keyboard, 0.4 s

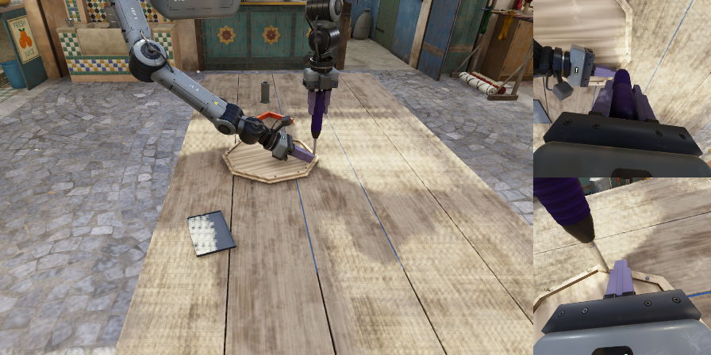R 143 558 997, 90 45 -1, -1 0 -100, 0. L 162 404 1028, 0 100 0, 98 0 17, 33. Base. Camera 595, 0 54 84, 100 -1 0

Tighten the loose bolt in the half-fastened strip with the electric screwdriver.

L> f1 x32
